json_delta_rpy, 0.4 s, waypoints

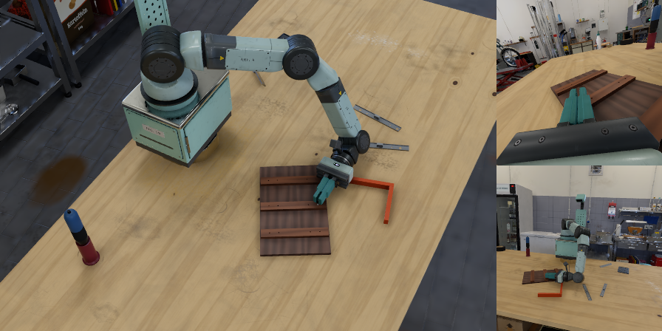R 473 -32 40, -1 -100 -7, -100 2 0, 5. Camera 917 -1001 1465, -37 53 -77, 86 51 -6

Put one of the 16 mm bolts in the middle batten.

{"arm": {"position": {"x": -1.1, "y": 3.4, "z": -2.0}, "rotation": {"roll": -0.3, "pitch": -0.3, "yaw": 0.0}, "grip": 0.03}}
